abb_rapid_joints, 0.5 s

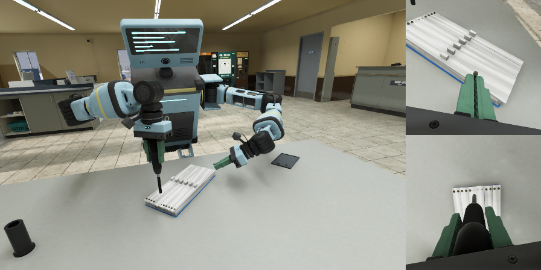R joints 121 20 -78 83 -94 102 97, 572 -96 204, 5 -3 -100, -58 -81 -1, 34. L joints 108 51 -99 92 -33 61 -95, 474 145 86, -28 -82 -49, -95 32 -1, 2. Torso joints 364. Base. Camera 1173 -84 474, -92 23 -32, 25 97 -4
T_ROB_R: MoveAbsJ [121.3,20.5,-78.3,82.8,-94.4,102.2,97.4], vmax, fine, tool0;
T_ROB_R: g_MoveTo 34.0;
T_ROB_L: MoveAbsJ [108.3,51.3,-98.5,92.2,-33.2,61.0,-94.8], vmax, fine, tool0;
T_ROB_L: g_MoveTo 1.9;
Set_torso [364.3];
Set_base [0.0,0.0,0.0];

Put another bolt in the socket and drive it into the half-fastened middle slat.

T_ROB_R: MoveAbsJ [128.6,17.0,-83.0,89.8,-85.6,100.3,109.2], vmax, fine, tool0;
T_ROB_R: g_MoveTo 0.2;
T_ROB_L: MoveAbsJ [101.4,32.3,-92.9,68.6,-21.7,80.8,-106.1], vmax, fine, tool0;
T_ROB_L: g_MoveTo 0.4;
Set_torso [365.3];
